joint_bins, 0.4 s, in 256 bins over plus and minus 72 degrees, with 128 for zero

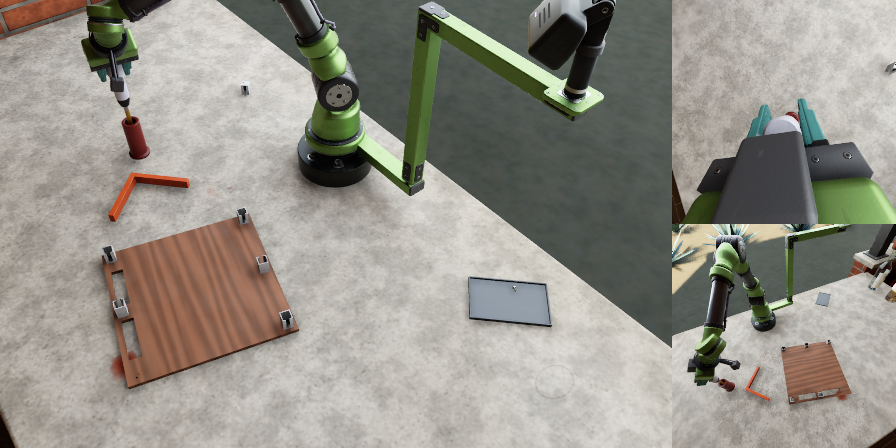R joints 26 18 -4 98 -57 68 71, 337 -324 215, -9 -56 -82, -99 17 0, 39. Camera 659 857 970, -41 -54 -74, -79 61 0

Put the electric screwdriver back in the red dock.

127 133 127 134 127 117 140 1
